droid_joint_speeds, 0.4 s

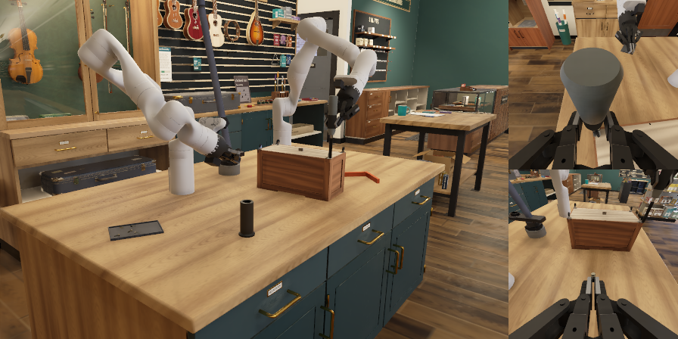R joints -75 59 -55 99 -8 75 125, 383 -383 190, -8 88 -48, 99 12 5, 3. L joints 27 34 17 85 -66 68 -72, 551 -52 293, 0 -77 -64, -100 0 0, 30. Camera 1226 -1304 464, -62 75 -24, 77 64 1

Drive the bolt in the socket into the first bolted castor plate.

[0.21, 0.34, -0.12, 0.06, -0.41, -0.09, -0.09, 0.96, 0.00, 0.00, 0.00, 0.00, 0.00, 0.00, 0.00, 1.00]
